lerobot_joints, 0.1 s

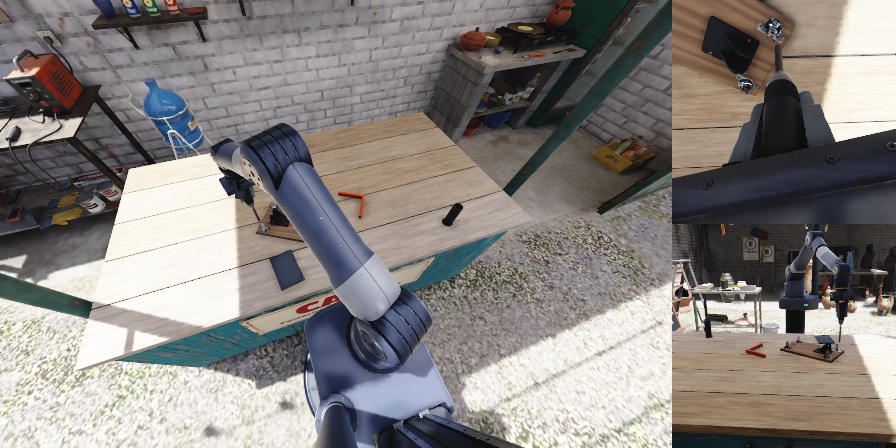R joints -26 60 52 -3 56 10, 643 274 975, 18 5 -98, -29 96 -1, 32. Torso joints 590. Base. Camera 10 133 1604, 54 -18 -82, -31 -95 0
{"j1.pos": -25.9, "j2.pos": 60.1, "j3.pos": 52.5, "j4.pos": -2.7, "j5.pos": 56.2, "j6.pos": 10.3, "grip.pos": 29, "t1.pos": 589.8, "forward.pos": 0.0, "left.pos": 0.0, "turn_left.pos": 0.0}

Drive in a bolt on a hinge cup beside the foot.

{"j1.pos": -26.1, "j2.pos": 61.3, "j3.pos": 51.0, "j4.pos": -2.2, "j5.pos": 56.1, "j6.pos": 10.3, "grip.pos": 0, "t1.pos": 589.9, "forward.pos": 0.0, "left.pos": 0.0, "turn_left.pos": 0.0}
